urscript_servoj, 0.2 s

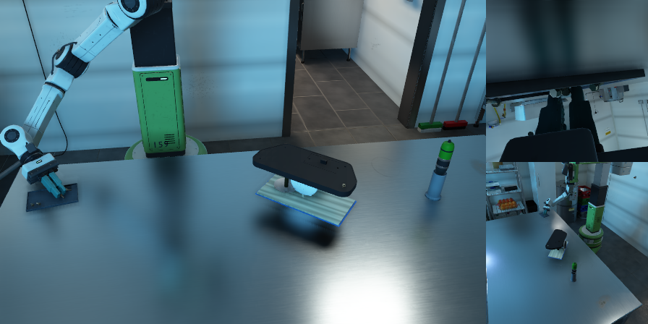R joints 121 55 -121 69 -49 62 -117, 585 -297 21, 61 59 -53, -69 72 0, 10. Torso joints 491. Base. Camera 1736 107 844, -83 12 -55, 14 99 0
servoj([2.1111, 0.9517, -2.1040, 1.2045, -0.8613, 1.0737, -2.0475])
rq_move(227)
set_torso([0.491])
set_base([0.000, 0.000, 0.0000])

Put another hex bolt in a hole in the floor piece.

servoj([2.1095, 0.9510, -2.1046, 1.2023, -0.8629, 1.0721, -2.0476])
rq_move(237)
